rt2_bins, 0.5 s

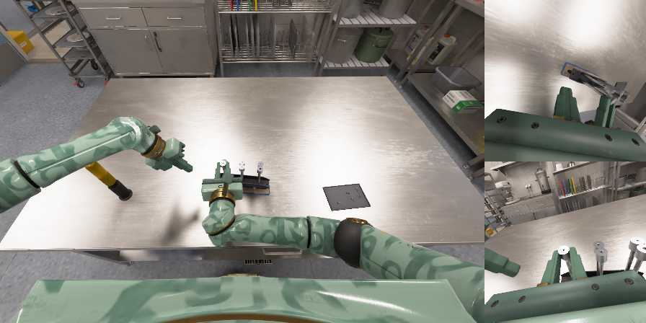R 455 61 920, 97 6 -25, 6 -100 0, 18. L 461 178 902, 5 -50 -86, 9 -86 50, 0. Base. Head 0 55. Camera 117 0 1431, 57 0 -82, 0 -100 0

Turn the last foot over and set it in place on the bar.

0 128 128 125 127 152 128 255 128 128 128 128 128 128 254 128 128 128 128 128
